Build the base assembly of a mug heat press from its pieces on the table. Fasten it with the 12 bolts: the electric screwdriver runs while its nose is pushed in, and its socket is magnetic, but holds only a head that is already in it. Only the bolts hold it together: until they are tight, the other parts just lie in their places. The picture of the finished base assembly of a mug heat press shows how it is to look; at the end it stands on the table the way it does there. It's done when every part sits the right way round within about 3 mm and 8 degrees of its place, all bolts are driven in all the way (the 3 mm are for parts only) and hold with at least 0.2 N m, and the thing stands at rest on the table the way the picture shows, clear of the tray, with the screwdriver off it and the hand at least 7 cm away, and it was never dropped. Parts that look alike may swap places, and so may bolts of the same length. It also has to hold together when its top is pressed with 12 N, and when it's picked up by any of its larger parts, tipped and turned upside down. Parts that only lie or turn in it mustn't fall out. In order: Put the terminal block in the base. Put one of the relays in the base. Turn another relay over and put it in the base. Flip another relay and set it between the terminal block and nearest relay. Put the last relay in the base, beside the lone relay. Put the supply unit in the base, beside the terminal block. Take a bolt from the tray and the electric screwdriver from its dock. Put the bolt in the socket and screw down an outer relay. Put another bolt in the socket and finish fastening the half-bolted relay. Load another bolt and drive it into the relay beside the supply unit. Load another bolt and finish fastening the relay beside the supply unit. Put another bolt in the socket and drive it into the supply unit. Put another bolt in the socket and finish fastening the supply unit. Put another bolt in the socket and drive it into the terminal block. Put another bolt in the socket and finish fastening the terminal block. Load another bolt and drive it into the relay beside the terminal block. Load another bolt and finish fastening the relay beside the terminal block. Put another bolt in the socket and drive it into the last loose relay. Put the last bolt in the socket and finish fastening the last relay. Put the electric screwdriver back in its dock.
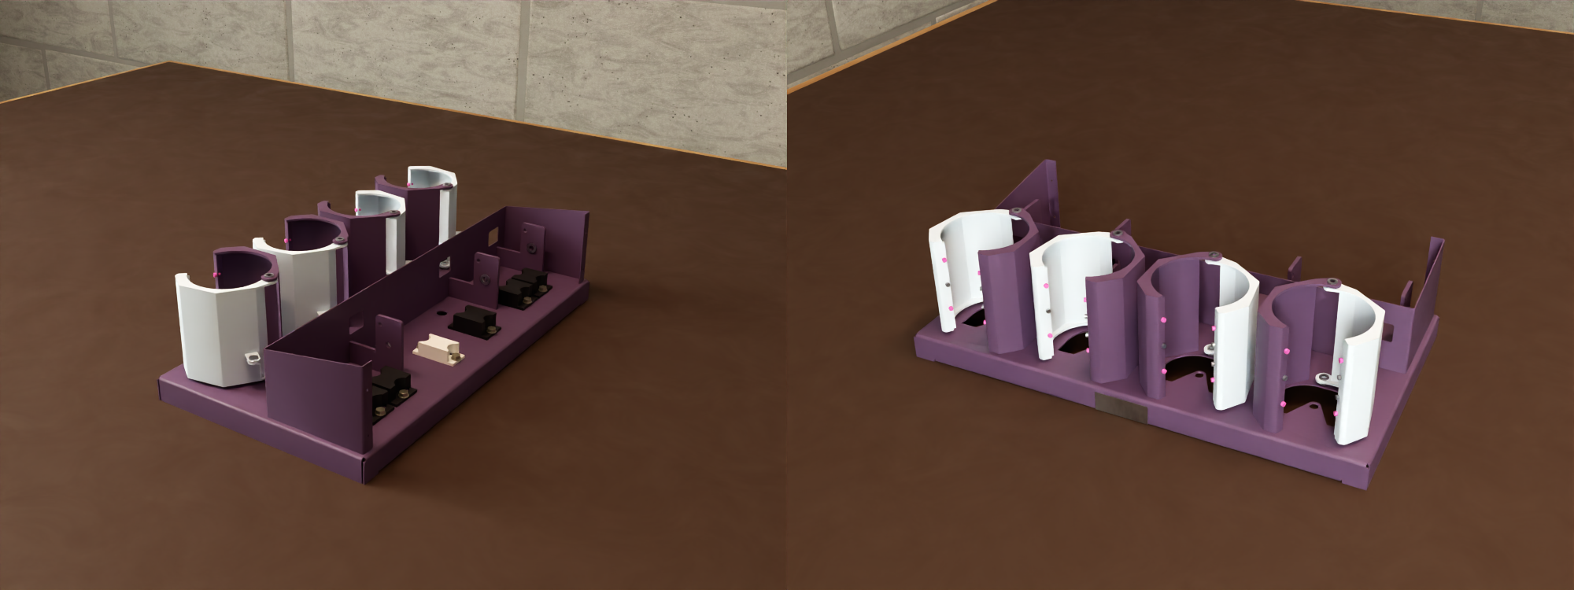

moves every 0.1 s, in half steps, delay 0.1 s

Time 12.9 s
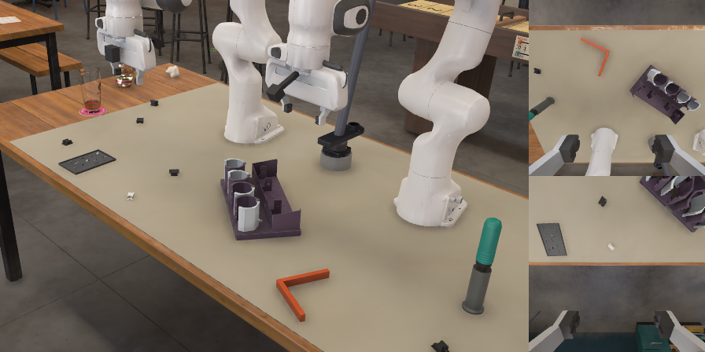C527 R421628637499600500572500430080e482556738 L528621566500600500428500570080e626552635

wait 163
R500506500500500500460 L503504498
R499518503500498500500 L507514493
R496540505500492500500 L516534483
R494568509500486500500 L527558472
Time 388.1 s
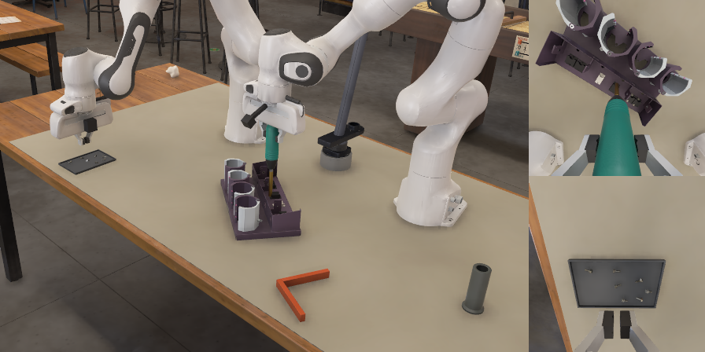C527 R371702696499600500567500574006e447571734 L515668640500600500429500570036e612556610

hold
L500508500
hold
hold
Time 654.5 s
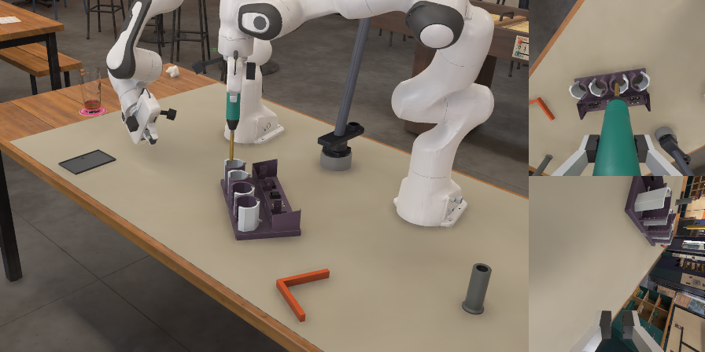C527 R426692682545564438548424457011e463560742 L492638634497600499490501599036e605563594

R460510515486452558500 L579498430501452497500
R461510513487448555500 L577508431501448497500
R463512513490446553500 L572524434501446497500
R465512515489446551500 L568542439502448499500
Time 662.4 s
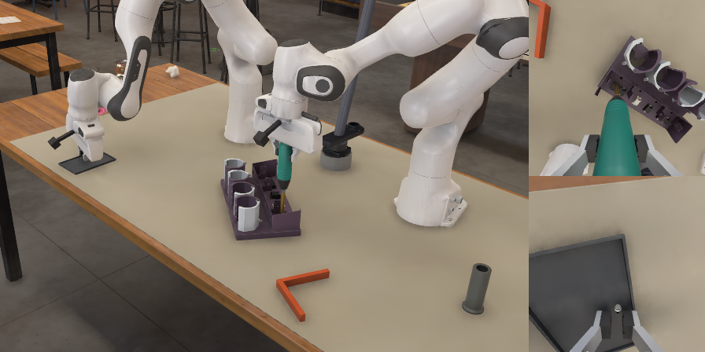C527 R368716699489598513441483579011e443580724 L522665607499600499428500570036e631566588

hold
R500502500502500499495
hold
R500502500500500500500
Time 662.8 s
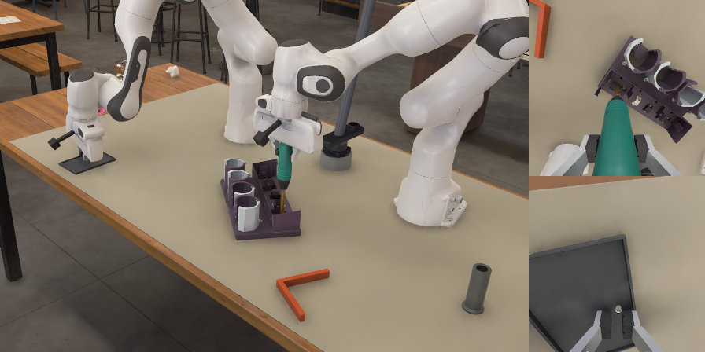C527 R368716699489598514441482579011e443580724 L522665607499600499428500570036e631566588

hold
hold
hold
R500502500500500500497
hold
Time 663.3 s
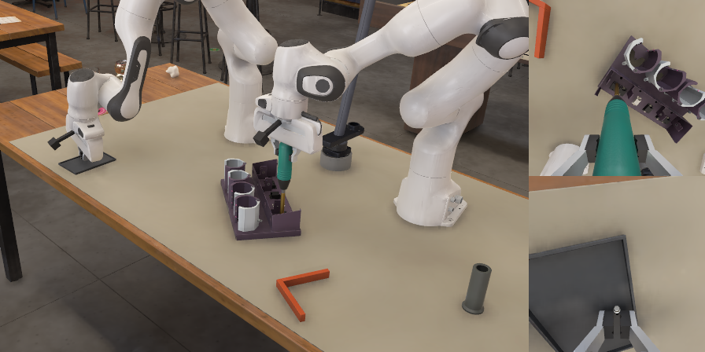C527 R368716699489598514441482579006e443580724 L522665607499600499428500570036e631566588

R500500500
R501492502500500500504
R500486500
R502488496
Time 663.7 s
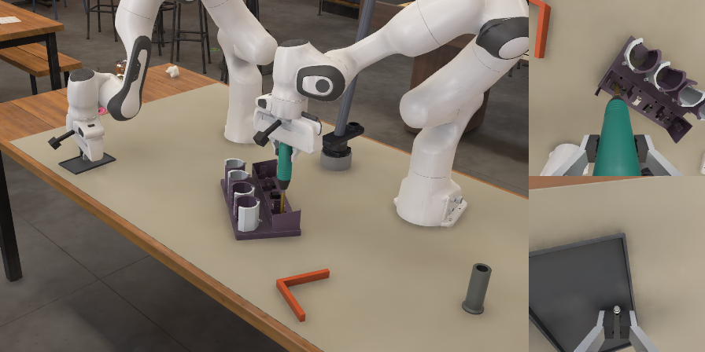C527 R368715700489598514441482579006e443580725 L522665607499600499428500570036e631566588

R506500494
R504508495
R501508497
R500506500
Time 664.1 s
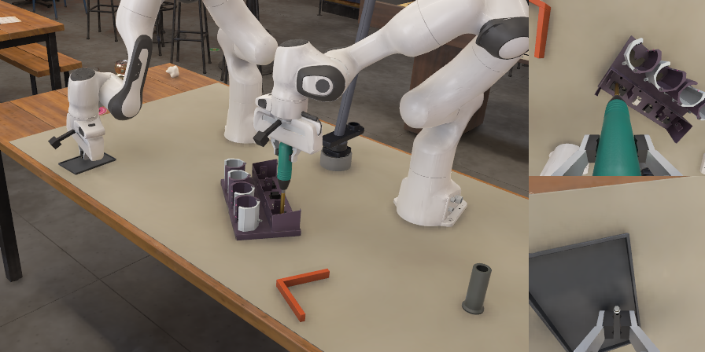C527 R369715699489598514441482579006e443579724 L522665607499600499428500570036e631566588

R500506500
hold
R500502500500500500514
R500500500500500500505
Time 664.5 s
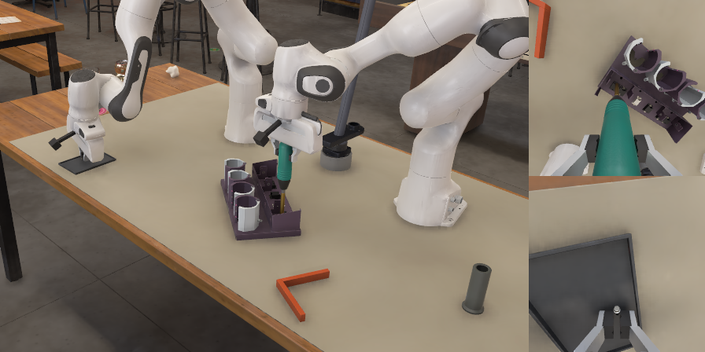C527 R369716699489598514441482579006e443580724 L522665607499600499428500570036e631566588

hold
hold
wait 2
R500498500
R500492500
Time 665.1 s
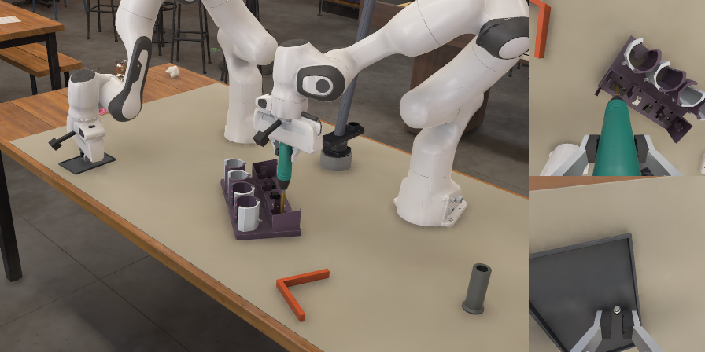C527 R369716699489598514441482579011e443580724 L522665607499600499428500570036e631566588

R501486502499500498500
R505488504488500491500
R509494506479500485500
R508496509482502485500
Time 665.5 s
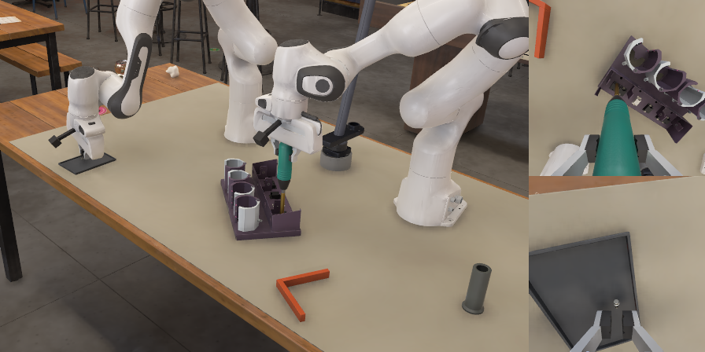C527 R370714699493599508440489579011e442578730 L522665607499600499428500570036e631566588

R507496503486500490500 L500504500
R504498502491500494500
L500502500
R500500500
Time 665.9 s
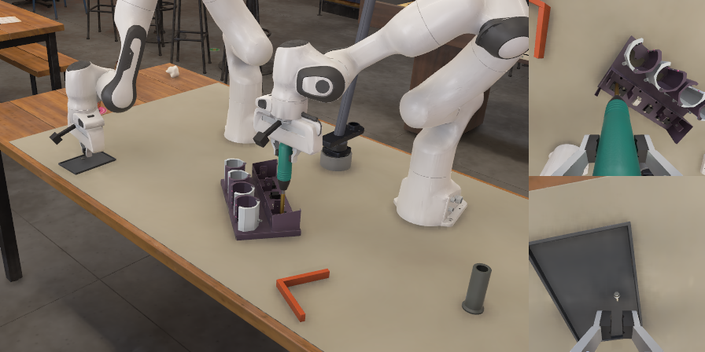C527 R371713700499600500440499580011e440577735 L522666607499600499428500570036e630565588

hold
hold
hold
L500498500499500498500
hold
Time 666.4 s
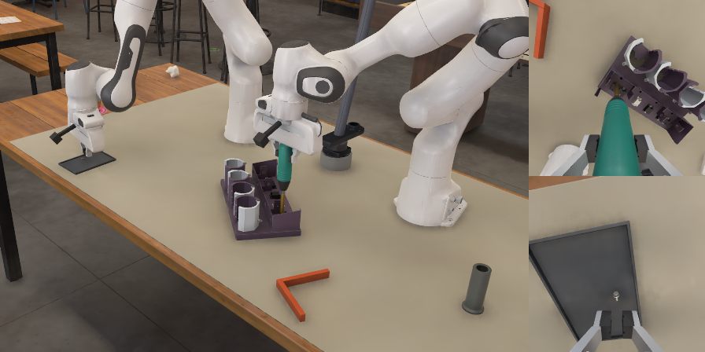C527 R371713700499600500440500580011e440577735 L522666607498600499428500570036e630566588

hold
hold
hold
hold
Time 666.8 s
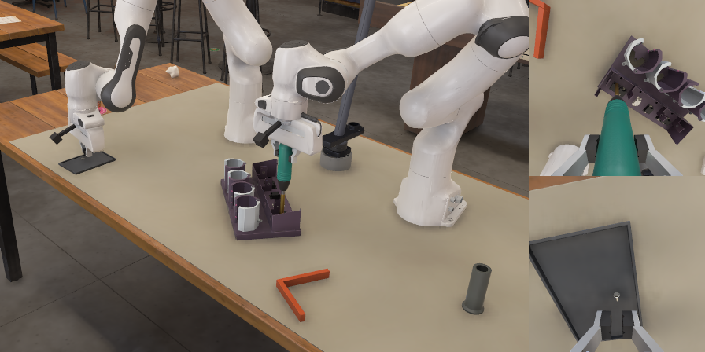C527 R371713700499600500440500580011e440577735 L522666607499600499428500570036e630565588

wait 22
R500500500500494500503 L500500500
R497502499500486500500 L500504500
R494506499500484500496 L500506500
R497510499500488500500 L502508499
R500510500 L502510499
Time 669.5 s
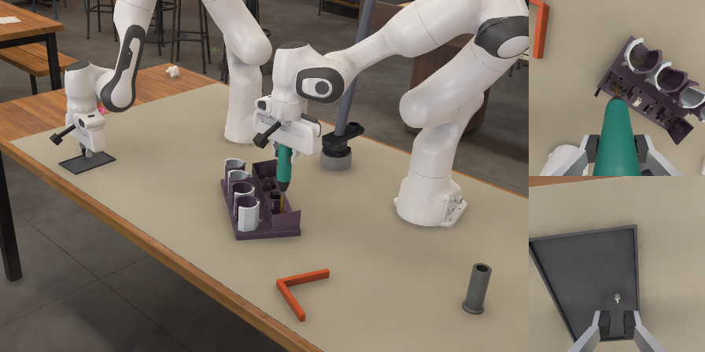C527 R370714700499600500434500575014e439578735 L522667607499600499428500570036e629565588

R500508500 L500508500
R500506500
R500506500 L503508501
L502508499
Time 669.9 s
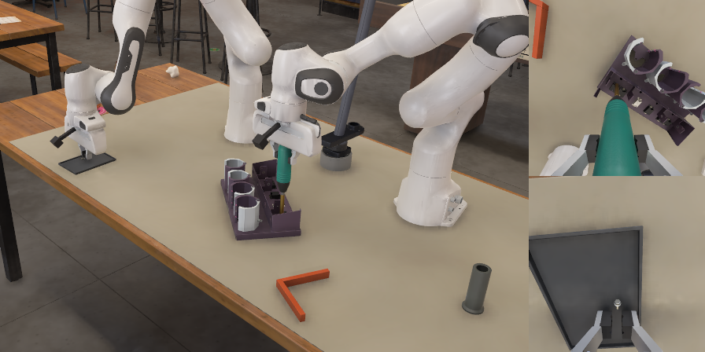C527 R370716700499600500432500573010e438579735 L522667607499600499428500570036e629565588

R500504500
hold
R500502500
hold
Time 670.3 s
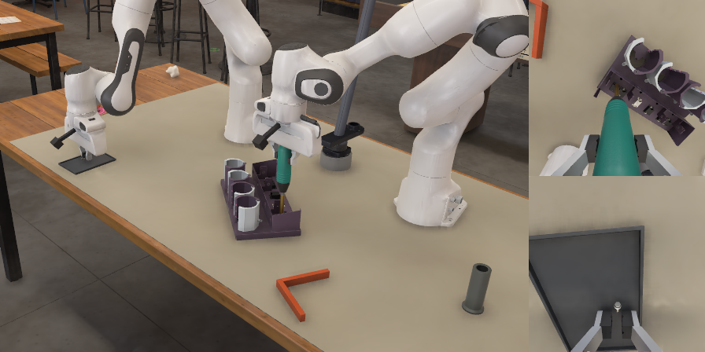C527 R370717700499600500432500574010e438579735 L522667607499600499428500570036e629565588

R500500500500500500490
hold
hold
hold
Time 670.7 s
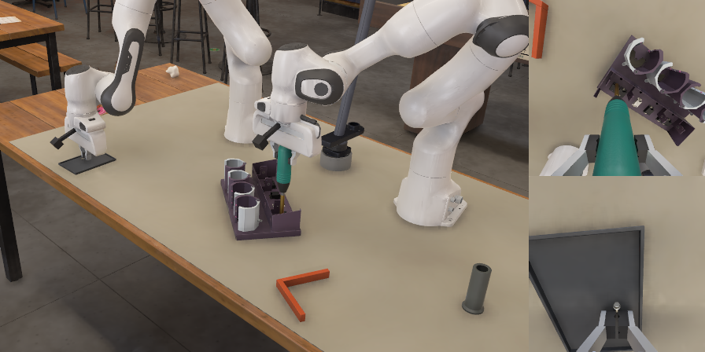C527 R370717700499600500432500574002e438579735 L522668607499600499428500570036e629565588

L502508499
hold
R500496500
R500490500
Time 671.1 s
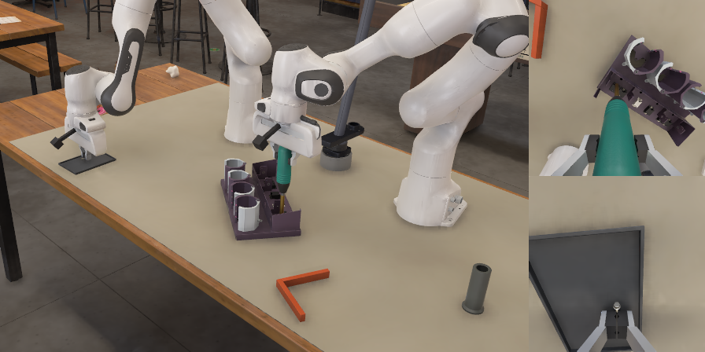C527 R370717700499600500432500574002e438579735 L522668607499600499428500570036e628565588

R500486500
R500484500
R500486500
L501508502
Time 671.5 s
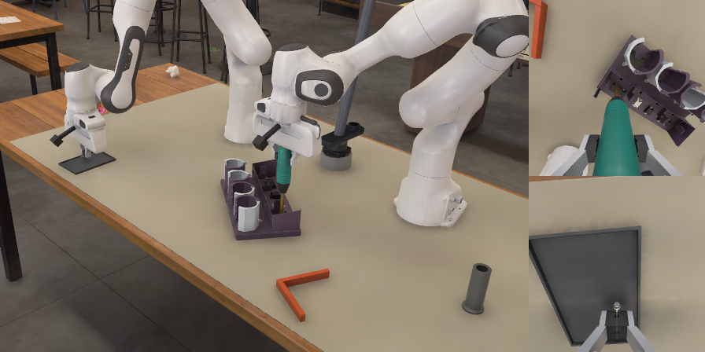C527 R370714700499600500432500574002e439578736 L522668607499600499428500570036e628565588

hold
hold
L502506499
hold
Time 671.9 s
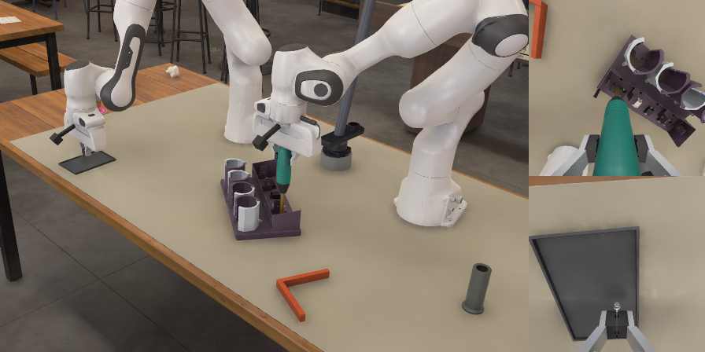C527 R370713700499600500432500574002e440577736 L522668607499600499428500570036e628565588

hold
hold
hold
hold
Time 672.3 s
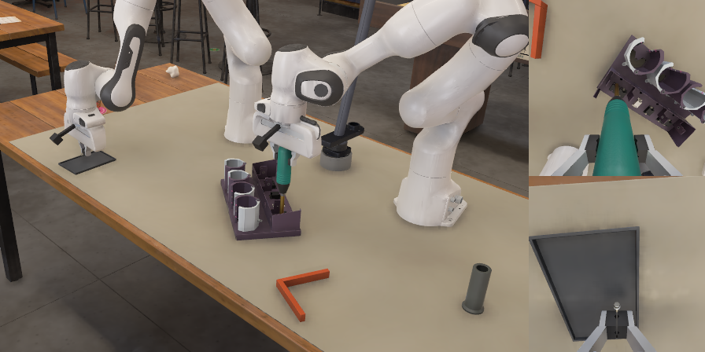C527 R370713700499600500432500574002e440577736 L522668607499600499428500570036e628565588

hold
hold
hold
hold
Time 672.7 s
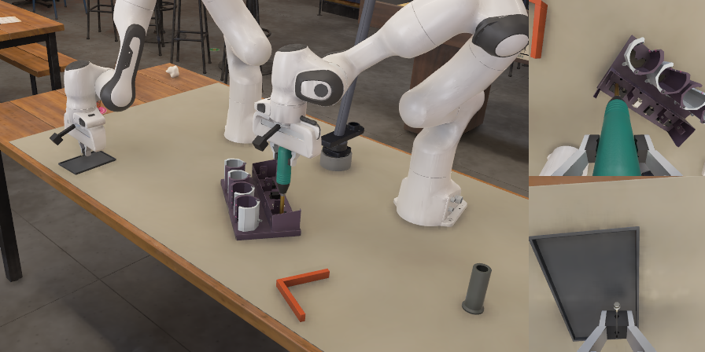C527 R370713700499600500432500574002e440577736 L522668607499600499428500570036e628565588

hold
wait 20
R500496500500502500500 L502502499
R502484499499510498500 L502494499
R511472495495524496500 L500486500
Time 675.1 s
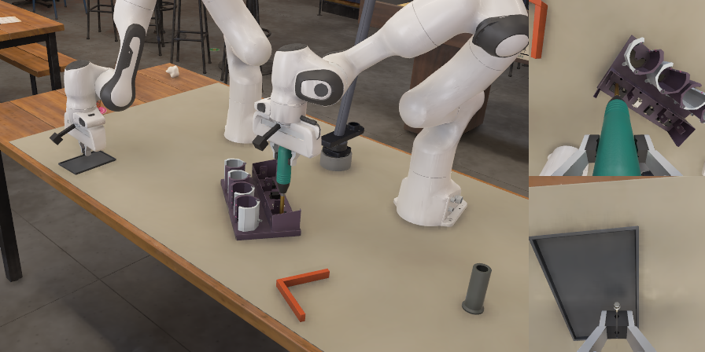C527 R371712700500600499435500576002e440577736 L522667607499600499428500570036e629565588

R530464491490544492500e529472505 L500476500
R545464486489560486500 L497454502500498500500
R551466483488570481500 L490432506500494500500
R549470484489574479500 L476420517500492500500
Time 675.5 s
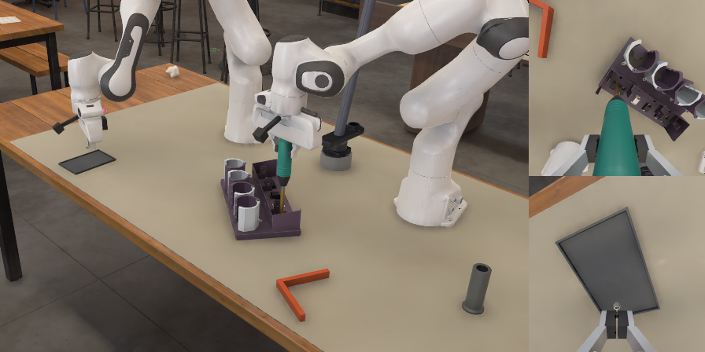C527 R377705698505600492464510593002e445572737 L522661607499600499428500569036e631566588

R546474483491574477500 L451422531500492500500
R543478483493572474500 L433430539500490500500
R542482484494570471500 L425434542500488500500
R540484485495570470500 L425436542500488500500
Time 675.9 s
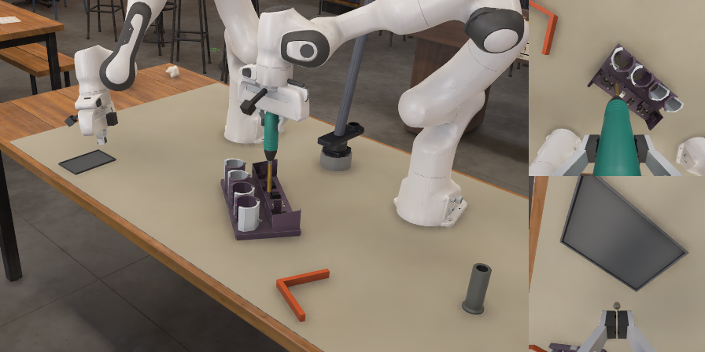C527 R387700694514597479521518596002e451567739 L511646613499600498423501563036e627564590

R540488485496570467500 L424442545500488500500
R540492485498570463500 L426450551498486501500e437476569
R538492486500568462500 L426462560499486503500
R535492488501562464500 L431474566499486503500
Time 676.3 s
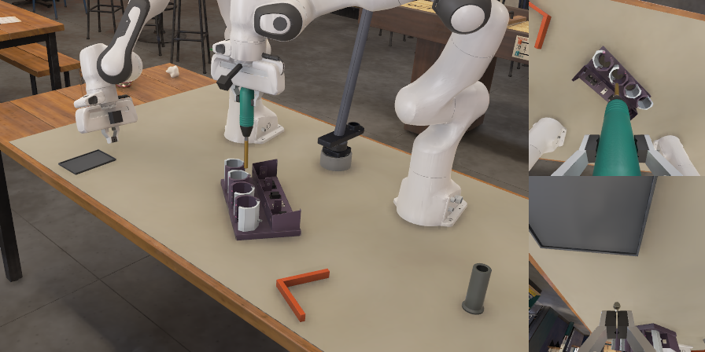C527 R395698691523591467570508571002e455565740 L495635623500600498417501555036e613559602

R530494488503552467500 L444484565498488501500
R525494491503544470500 L455490561498490501500e460496569
R525494491503542470500 L458492557499492503500
R527494490503546467500 L450494559501492502500
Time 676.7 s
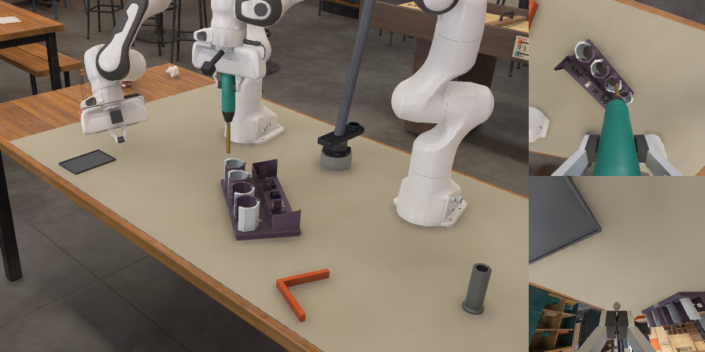C527 R402697689530586458591487538002e457563741 L484632637500600498412501548036e602556620

R530496488505548462500 L442498566501492502500
R532494487508552455500 L435502571500490500500
R534492486510556451500 L430500576501492502500
R537492487511556449500 L427502571501494502500
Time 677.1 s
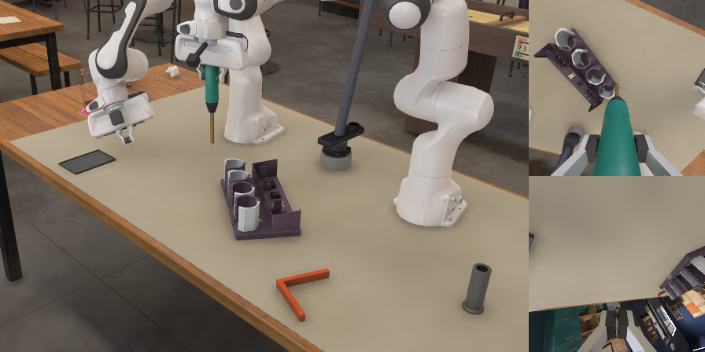C527 R408696687536578449591458501002e458563741 L471631651500600498409501541036e587562615

R537492487511554446500 L428502563501494502500e416556509
R535492488513552445500 L449510543
R537490487515550444500 L471518522
R537490487515548441500 L488514507499500503500
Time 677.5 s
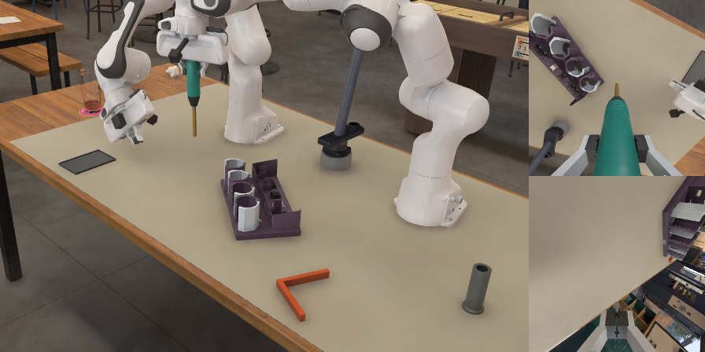C527 R417694684543568440560429463002e458562741 L459633662500600498408501538036e570574617

R537490487514546439500
R537492487516542438500
R539492487518540437500
R542492488521538435500
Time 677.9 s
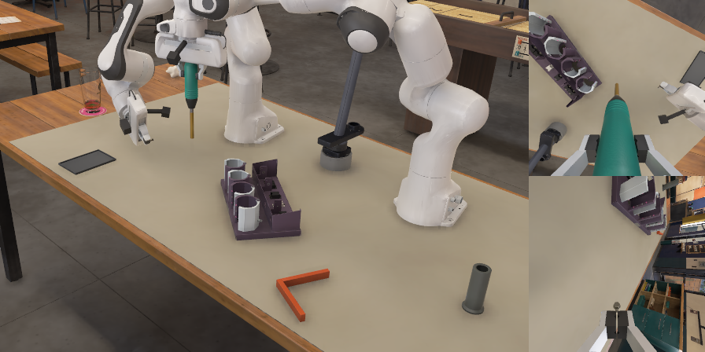C527 R425692681549555432508420441002e458563742 L458634663499600498407500538036e569575617

R545490489521536435500
R545490486520534434500
R546490483522530432500
R549490484523528431500
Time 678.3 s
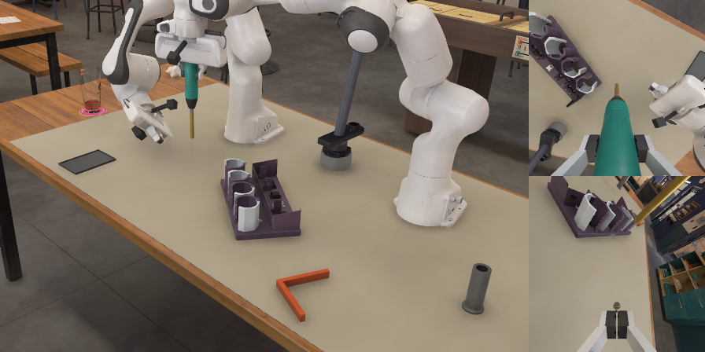C527 R434690678553541426454440434002e458563741 L458634663499600498407500538036e569575617

R553488484522524430500
R562488478522522430500
R568490470523518434500
R566496459515512456500
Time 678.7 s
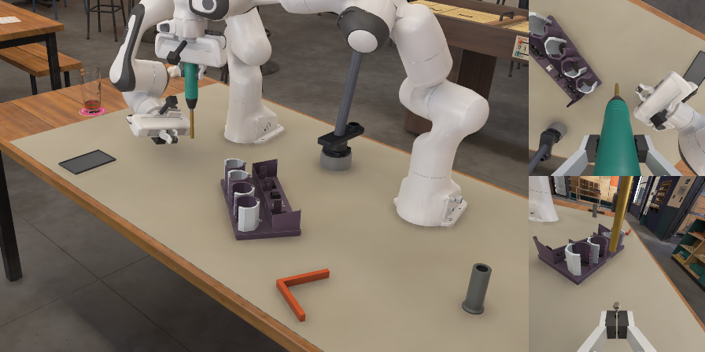C527 R447687674557527422422485439002e457564740 L458634663499600498407500538036e569575617

R558504453506506480500
R543508455
R527506467500500500500
R513504483
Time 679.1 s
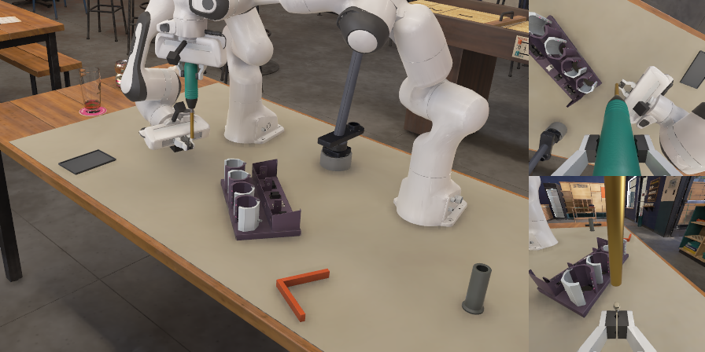C527 R457688664557522421419500442002e457565736 L458634663499600498407500538036e569575617

hold
hold
hold
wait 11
L498506501
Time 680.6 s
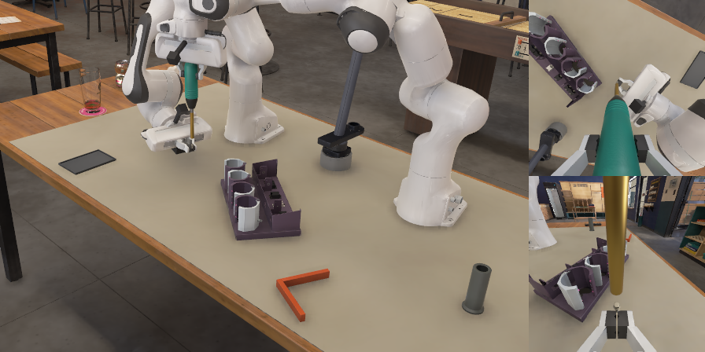C527 R458688663557522421419500441002e457565734 L458634663499600498407500538036e569575617

L498514501
L500518500
L500514500
R500498500 L500510500
